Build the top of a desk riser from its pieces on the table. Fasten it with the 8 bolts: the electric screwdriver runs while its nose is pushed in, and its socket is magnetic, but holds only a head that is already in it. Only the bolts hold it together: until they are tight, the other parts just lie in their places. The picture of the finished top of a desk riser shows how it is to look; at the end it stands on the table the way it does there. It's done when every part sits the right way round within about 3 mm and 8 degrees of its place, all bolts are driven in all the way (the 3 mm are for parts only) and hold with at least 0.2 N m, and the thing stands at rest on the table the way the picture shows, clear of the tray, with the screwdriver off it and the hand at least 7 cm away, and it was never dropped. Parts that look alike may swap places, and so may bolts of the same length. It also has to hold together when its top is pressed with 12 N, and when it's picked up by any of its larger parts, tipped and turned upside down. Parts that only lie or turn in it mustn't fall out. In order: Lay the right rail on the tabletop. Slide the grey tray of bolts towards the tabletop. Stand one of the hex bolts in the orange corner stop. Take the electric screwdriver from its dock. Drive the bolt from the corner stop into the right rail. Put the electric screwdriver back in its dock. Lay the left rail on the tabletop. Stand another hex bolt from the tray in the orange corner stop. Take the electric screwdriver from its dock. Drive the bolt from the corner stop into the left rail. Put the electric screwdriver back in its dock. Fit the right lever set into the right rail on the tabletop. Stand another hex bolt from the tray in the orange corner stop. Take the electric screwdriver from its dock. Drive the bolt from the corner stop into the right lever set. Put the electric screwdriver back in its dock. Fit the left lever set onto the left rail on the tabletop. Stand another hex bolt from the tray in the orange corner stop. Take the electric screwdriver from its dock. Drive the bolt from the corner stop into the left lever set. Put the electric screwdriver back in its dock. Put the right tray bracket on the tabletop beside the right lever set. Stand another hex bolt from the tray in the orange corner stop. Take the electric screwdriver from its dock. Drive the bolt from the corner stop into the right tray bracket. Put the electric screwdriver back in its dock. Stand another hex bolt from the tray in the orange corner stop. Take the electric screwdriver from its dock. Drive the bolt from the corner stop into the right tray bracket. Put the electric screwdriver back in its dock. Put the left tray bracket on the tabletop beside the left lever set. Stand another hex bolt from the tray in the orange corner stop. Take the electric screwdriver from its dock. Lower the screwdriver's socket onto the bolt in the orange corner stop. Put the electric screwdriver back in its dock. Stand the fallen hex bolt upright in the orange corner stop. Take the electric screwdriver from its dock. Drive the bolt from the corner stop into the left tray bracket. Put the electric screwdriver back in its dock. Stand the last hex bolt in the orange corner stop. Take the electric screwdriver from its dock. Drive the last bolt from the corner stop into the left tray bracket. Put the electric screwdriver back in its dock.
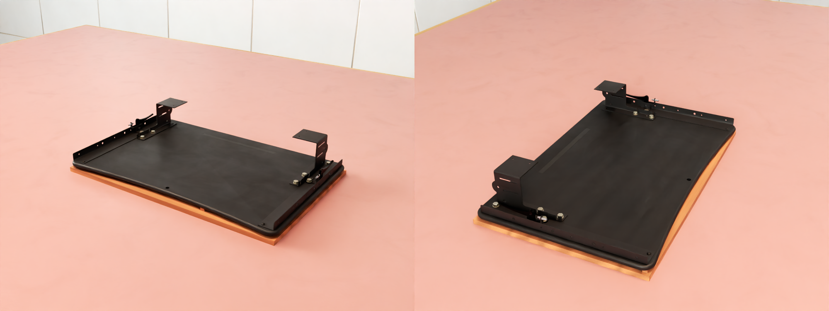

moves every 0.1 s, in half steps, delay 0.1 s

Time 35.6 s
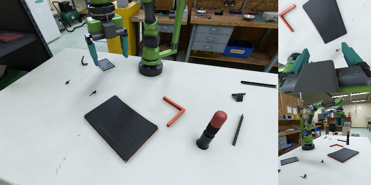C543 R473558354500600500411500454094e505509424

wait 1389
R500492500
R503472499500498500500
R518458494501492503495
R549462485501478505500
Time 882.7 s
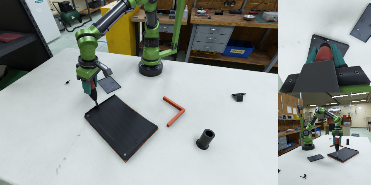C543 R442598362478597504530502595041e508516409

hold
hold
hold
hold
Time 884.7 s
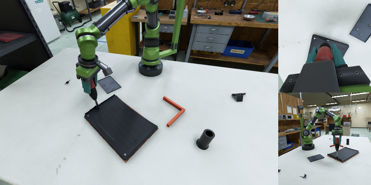C543 R442598362478597504530502595041e510516408

R500510500
hold
hold
hold
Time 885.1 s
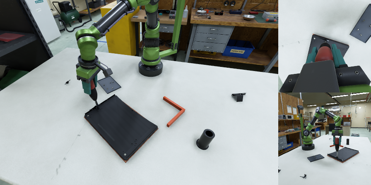C543 R442598362478597505529502596041e509517408

hold
R500504500
R500502500
R500500500
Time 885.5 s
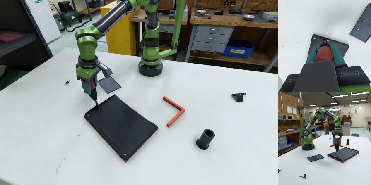C543 R442598362478598505530502595041e509517408

R500498500
R500498500
hold
hold
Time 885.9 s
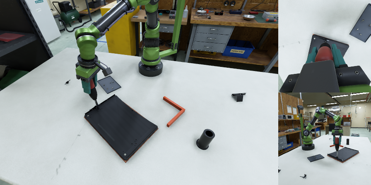C543 R442598362478598505530502595041e509517408

hold
hold
hold
hold
R500500500
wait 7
R504500498501500505500
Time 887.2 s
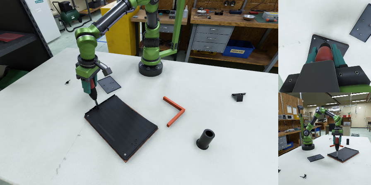C543 R442598362478598505530502595041e509516408

R509498496504500509500
R512498496503500511500
R514500497503500514500
R518500494505500515500
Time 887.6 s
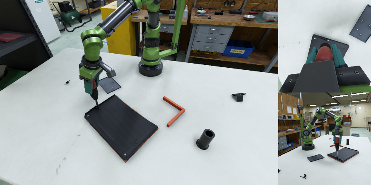C543 R444598361472596507530502595041e513516408

R518500494504502516500
R518500494506500518500
R518502494506500518500
R518502494506500518500
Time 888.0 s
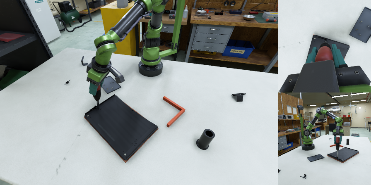C543 R448598360460591511530502596041e519517407

R518502494504500516500
R515502495505500515500
R515502495506500513500
R512502496504500512500
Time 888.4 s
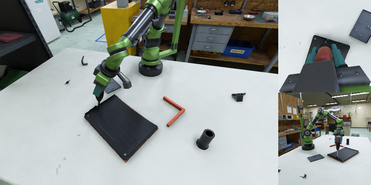C543 R452599359449585514530502596041e526519406

R508502498502500508500
hold
hold
R500496500
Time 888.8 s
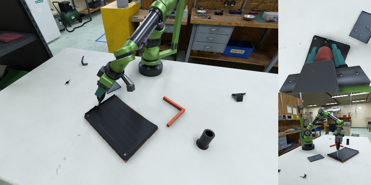C543 R453599358445582515529502596041e530520405

R500490500
R504480498
R508472498
R508470498
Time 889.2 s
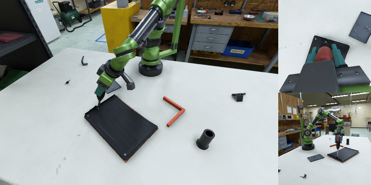C543 R454596358445582515530502596041e530519406

R507476497
R504488498
hold
R500498500
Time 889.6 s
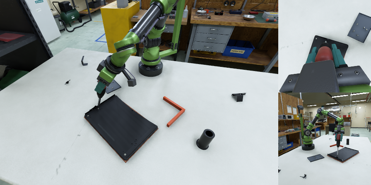C543 R455593358446583515529502596041e530518408

hold
Re516510493
hold
hold
hold
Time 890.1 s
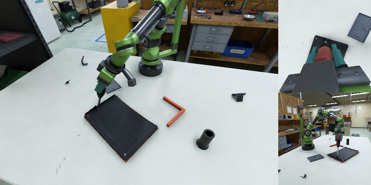C543 R455592358446583515530502596041e532519407

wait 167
R504496500502498501500
R518484494503492499500
R536474487502484497500
R558468474504472493500
R576466464506460490500
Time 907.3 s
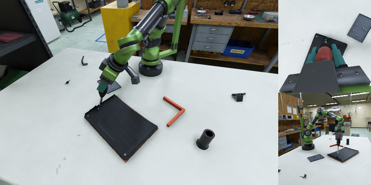C543 R459590356446583512523501597041e533517410

R585466460507454488500
R588470460507454488500
R589472458507454488500
R589472458509452489500
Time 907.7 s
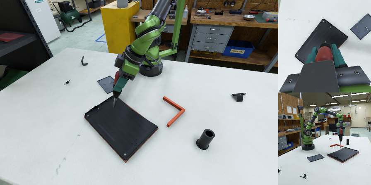C543 R477583348451587500490495599041e533513418

R591476457509450489500
R593480458506450490500
R593482458506450490500
R593484458508448491500
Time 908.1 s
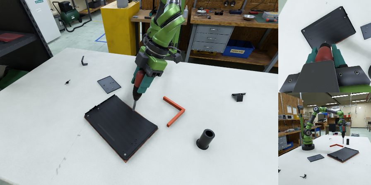C543 R497578339461591488454491588041e533511421

R595486459507448492500
R595486459505450491500
R597486460505448491500
R595488459504448493500
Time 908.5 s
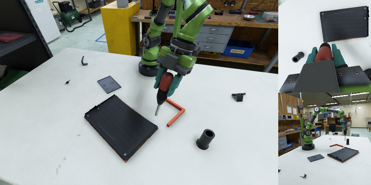C543 R518575330473594480423491563041e535513419

R595492459504448493500
R594496457504448493500
R591498457502448492500
R588502462502450492500
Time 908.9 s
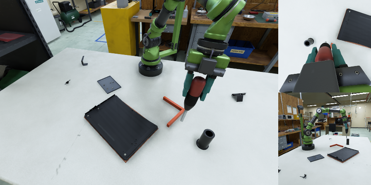C543 R539573321487596476404494527041e537517412

R576504467501456494500
R564506471500462496500
R545510480500474496500
R525514490501486498500
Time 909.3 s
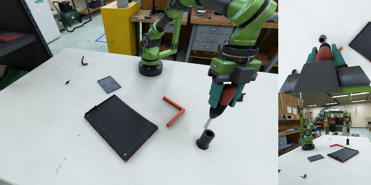C543 R557574313500597476400499493041e539525403

hold
hold
R500498500
hold
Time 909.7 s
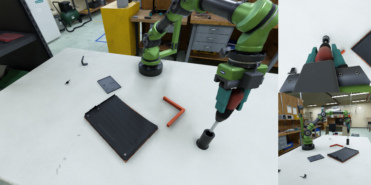C543 R560577312503597476401499487041e540527401

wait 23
R499510502
R497524501
R497540501499500497500
R500552500
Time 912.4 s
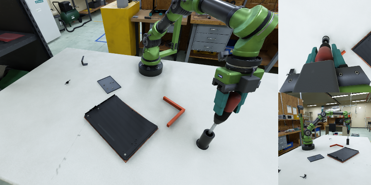C543 R560581312503597476401500487041e540527401

R500556500
R500556500
R499546502
R499532502
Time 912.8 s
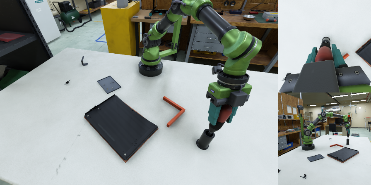C543 R560593312504597476401501487041e540527401

R500522500
R500518500
R499516502
R500514500
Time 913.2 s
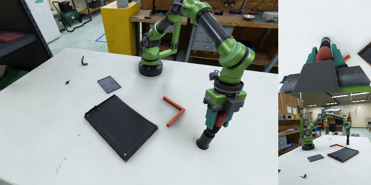C543 R560599312504597476401501487041e541528400

R500510500
hold
hold
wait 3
R500502500502500501517
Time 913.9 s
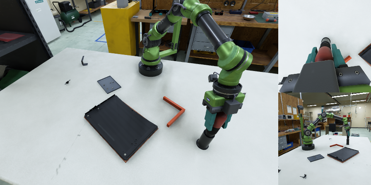C543 R560600312504597476401501487041e541528400

hold
hold
hold
hold
